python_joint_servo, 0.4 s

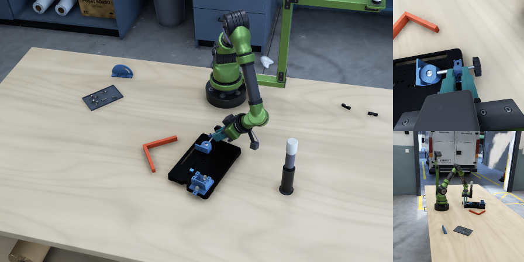R joints -21 33 9 117 -61 84 138, 288 33 54, -18 -68 -71, -96 27 -2, 16. Camera 1487 334 1287, -68 -22 -70, -26 97 -5
arm.servo_j([-0.371, 0.579, 0.159, 2.034, -1.065, 1.470, 2.402])
arm.gripper.move(0.016)

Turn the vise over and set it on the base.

arm.servo_j([-0.373, 0.593, 0.157, 2.034, -1.066, 1.457, 2.418])
arm.gripper.move(0.000)
